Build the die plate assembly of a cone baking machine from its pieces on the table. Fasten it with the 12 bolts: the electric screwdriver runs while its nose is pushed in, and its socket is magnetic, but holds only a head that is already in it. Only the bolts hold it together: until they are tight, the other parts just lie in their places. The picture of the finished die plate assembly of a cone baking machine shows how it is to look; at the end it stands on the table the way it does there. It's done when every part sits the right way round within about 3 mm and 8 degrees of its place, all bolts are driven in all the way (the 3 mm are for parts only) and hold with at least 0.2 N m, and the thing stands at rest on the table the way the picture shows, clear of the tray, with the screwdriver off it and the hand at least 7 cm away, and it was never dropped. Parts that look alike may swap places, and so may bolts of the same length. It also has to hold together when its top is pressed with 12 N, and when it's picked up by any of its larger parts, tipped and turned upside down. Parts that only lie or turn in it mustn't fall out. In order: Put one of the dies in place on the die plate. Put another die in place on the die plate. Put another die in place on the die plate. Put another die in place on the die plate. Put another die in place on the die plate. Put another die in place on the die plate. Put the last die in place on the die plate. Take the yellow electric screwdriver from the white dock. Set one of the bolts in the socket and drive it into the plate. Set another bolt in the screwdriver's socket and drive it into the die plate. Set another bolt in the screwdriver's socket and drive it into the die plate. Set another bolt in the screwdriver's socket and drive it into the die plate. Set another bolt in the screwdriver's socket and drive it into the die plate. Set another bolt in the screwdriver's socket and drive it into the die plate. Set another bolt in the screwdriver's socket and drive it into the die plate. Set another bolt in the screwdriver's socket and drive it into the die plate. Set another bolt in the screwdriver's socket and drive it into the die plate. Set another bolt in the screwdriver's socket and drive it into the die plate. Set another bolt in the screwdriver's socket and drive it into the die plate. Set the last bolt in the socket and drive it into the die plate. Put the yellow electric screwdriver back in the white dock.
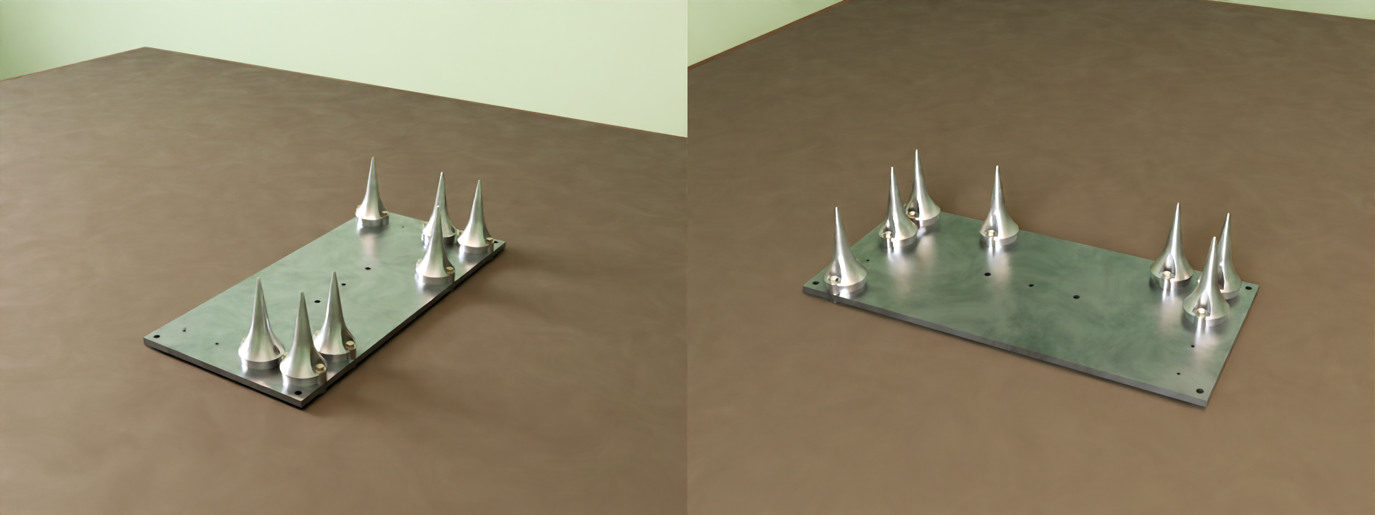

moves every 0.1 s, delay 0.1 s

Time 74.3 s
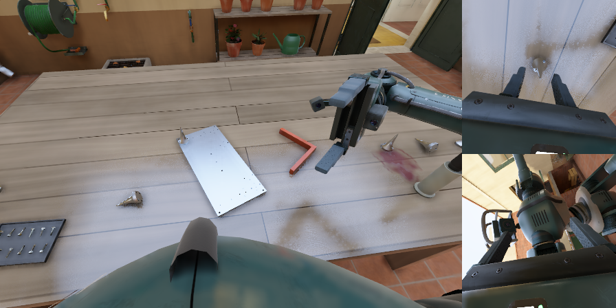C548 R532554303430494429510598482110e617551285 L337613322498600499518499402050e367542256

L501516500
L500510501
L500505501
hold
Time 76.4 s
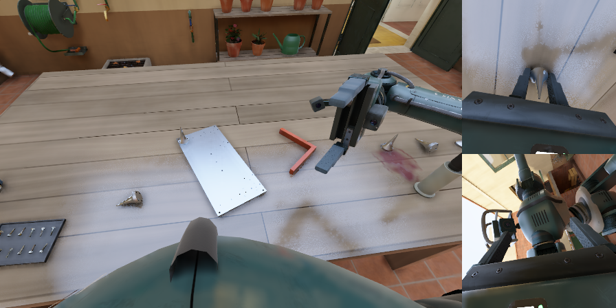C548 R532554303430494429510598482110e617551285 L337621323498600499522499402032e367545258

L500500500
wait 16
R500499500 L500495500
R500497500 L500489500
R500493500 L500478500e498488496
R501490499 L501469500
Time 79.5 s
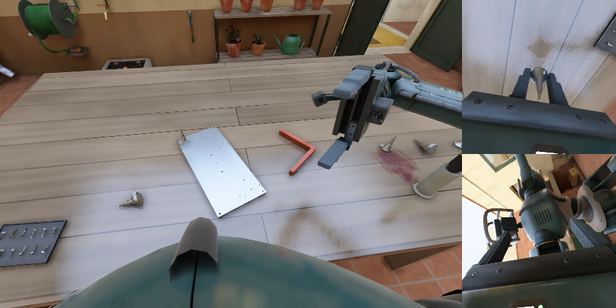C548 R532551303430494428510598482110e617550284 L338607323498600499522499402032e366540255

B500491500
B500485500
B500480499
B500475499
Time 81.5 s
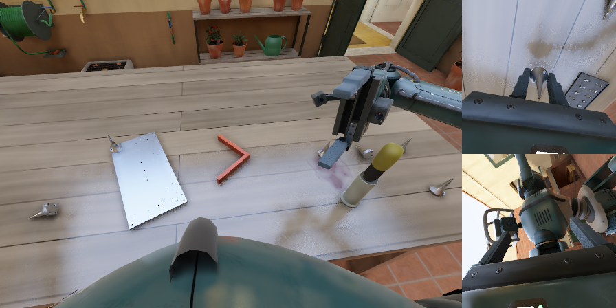C548 R532551303430494429510598482110e617550284 L338607322498600499522499402032e366540255

hold
hold
hold
hold
hold
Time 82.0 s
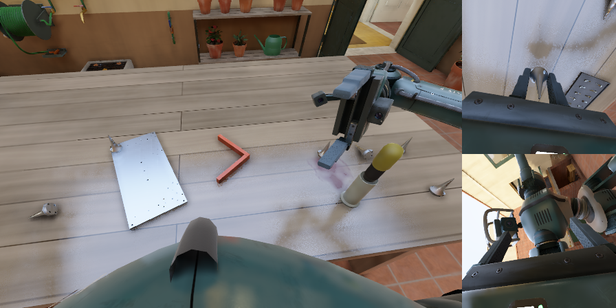C548 R532551303430494429510598482110e617550284 L338607322498600499522499402032e366540255

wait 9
L503497502500499500500
L507493504500498500500
L514487508500496500500
L521482512500494500500
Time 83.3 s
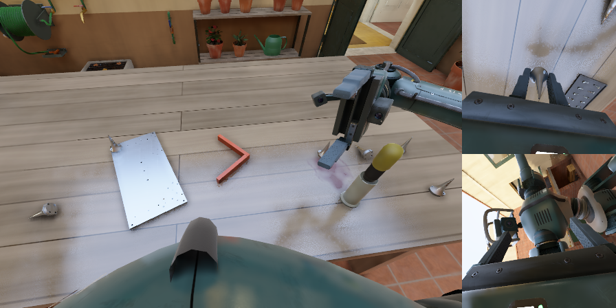C548 R532551303430494429510598482110e617550284 L340606324498600499524499403032e366539255

L528477515500491500500
L533473518500490500500
L536471520500489500500
L537471521500489499500
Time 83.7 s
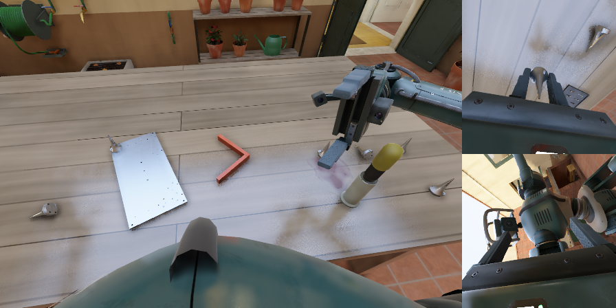C548 R532551303430494428510598482110e617550284 L352596330498600499536500407032e367536257

L539475522500489499500
L541481522500489500500
L543488523500489500500
L544494523500489500500e513492522
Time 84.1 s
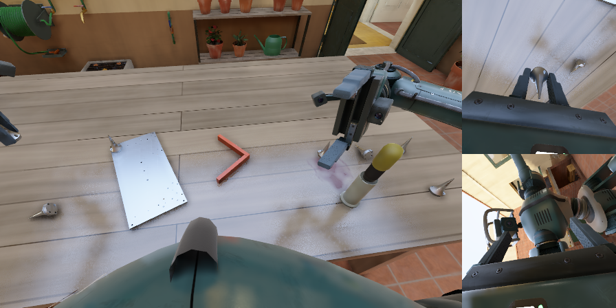C548 R532551303430494428510598482110e617550284 L371586341498600499552500415032e371532266

L544499524500489500500
L545501524501489499500
L544504524501489499500
L543506524500489500500
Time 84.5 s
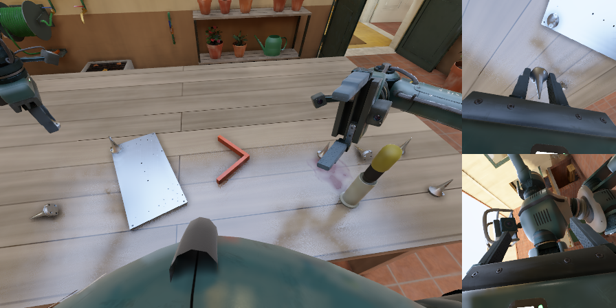C548 R532552303430494428510598482110e617550284 L387587349499600499564500423032e376531274

L542511524500489500500
L541517524500489500500
L538522522501489500500
L536525520501489500500
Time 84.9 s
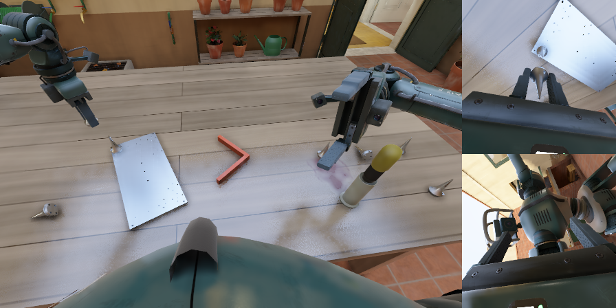C548 R532551303430494428510598482110e617550284 L407594360499600498577500436032e389534288

L534528519501490499500
L532530517500491499500
L526530514500492500500
L520529510501494500500
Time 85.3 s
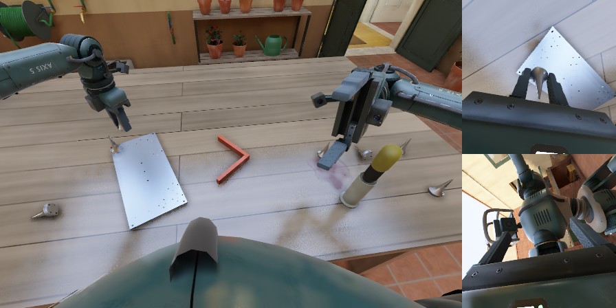C548 R532551303430494428510598482110e617550284 L419604367500600498584499446032e397539294

L511527506501497500500
L504523503
L501517501
L500511500
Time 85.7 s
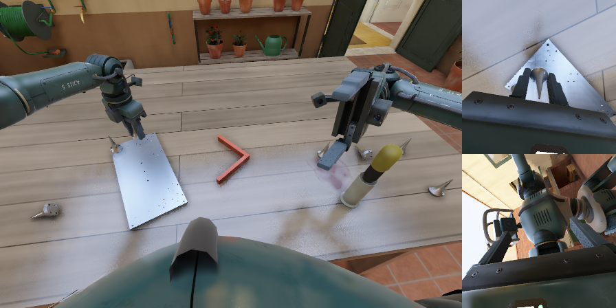C548 R532551303430494429510598482110e617550284 L423615369500600499586499449032e404545298

L500506500
hold
hold
hold
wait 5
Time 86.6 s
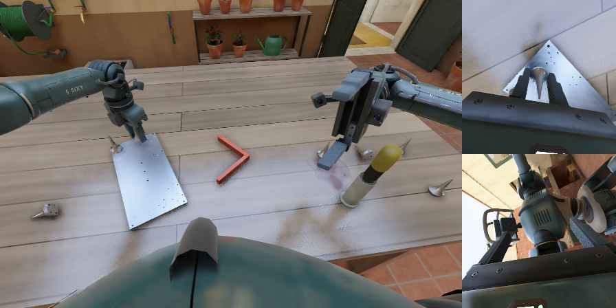C548 R532551303430494429510598482110e617550284 L423618369500600499586500449032e404547298

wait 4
L500501500
L500502499
L500504499
L499505499
L499506500
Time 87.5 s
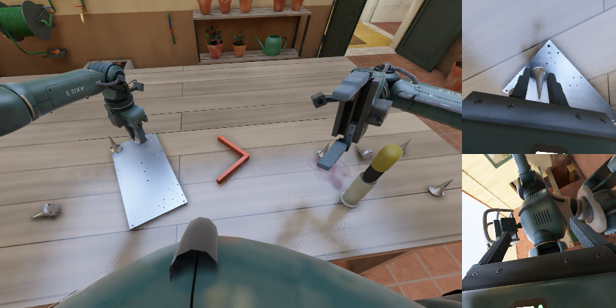C548 R532551303430494429510598482110e617550284 L423619369500600499586500449032e404547298

L500505500
L500504500
L500503500
L500503500
